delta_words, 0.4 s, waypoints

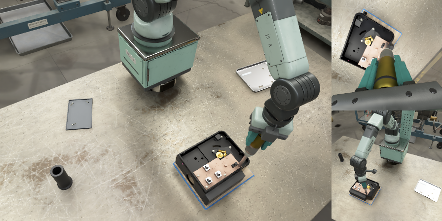R 309 602 357, 0 100 0, 96 0 -27, 33. Camera 829, 6 80 60, 100 -8 0

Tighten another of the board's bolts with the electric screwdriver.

R up 2 tipaway 0 close 10
